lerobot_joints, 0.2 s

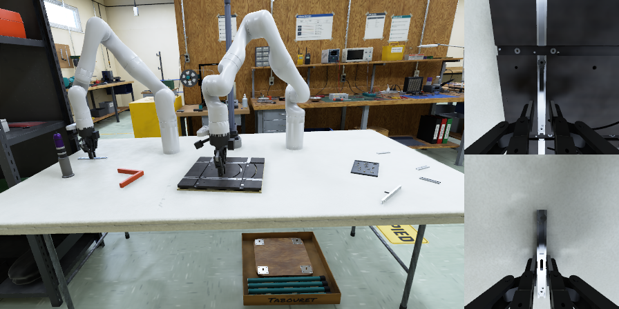R joints -87 39 -10 114 14 28 156, 131 -728 27, 0 0 -100, -100 2 0, 13. L joints 43 47 2 83 -2 50 59, 473 -32 58, 0 0 -100, -99 14 0, 24. Camera 1373 41 430, -94 -3 -33, -2 100 -4
{"right_j1.pos": -87.0, "right_j2.pos": 39.2, "right_j3.pos": -10.0, "right_j4.pos": 114.1, "right_j5.pos": 13.6, "right_j6.pos": 27.8, "right_j7.pos": 156.3, "right_grip.pos": 16, "left_j1.pos": 42.6, "left_j2.pos": 47.4, "left_j3.pos": 2.5, "left_j4.pos": 83.0, "left_j5.pos": -2.2, "left_j6.pos": 49.8, "left_j7.pos": 58.5, "left_grip.pos": 28}

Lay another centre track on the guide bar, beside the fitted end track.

{"right_j1.pos": -87.0, "right_j2.pos": 39.2, "right_j3.pos": -10.0, "right_j4.pos": 114.1, "right_j5.pos": 13.6, "right_j6.pos": 27.8, "right_j7.pos": 156.3, "right_grip.pos": 11, "left_j1.pos": 42.6, "left_j2.pos": 47.1, "left_j3.pos": 2.5, "left_j4.pos": 82.9, "left_j5.pos": -2.1, "left_j6.pos": 50.1, "left_j7.pos": 58.5, "left_grip.pos": 28}
